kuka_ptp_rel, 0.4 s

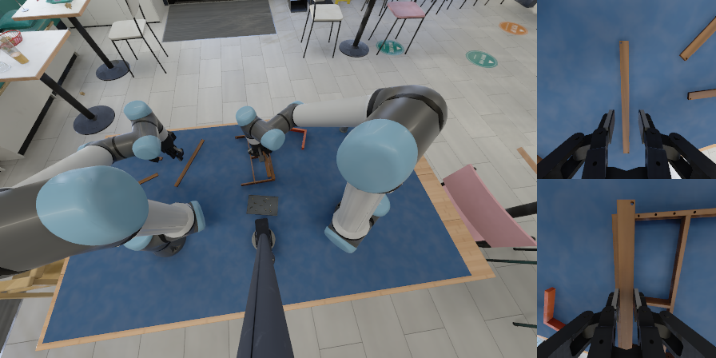R joints 37 15 113 120 101 35, 395 -52 83, 0 -23 -97, -4 97 -23, 18. L joints -13 -12 136 124 90 -39, 419 369 121, 0 1 -100, 44 90 1, 34. Camera -99 -8 843, 43 -6 -90, -13 -99 0

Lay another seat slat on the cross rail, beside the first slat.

R: PTP_REL {A1 0.31, A2 2.14, A3 0.33, A4 2.10, A5 0.04, A6 0.30}
R: GRIP(7.7)
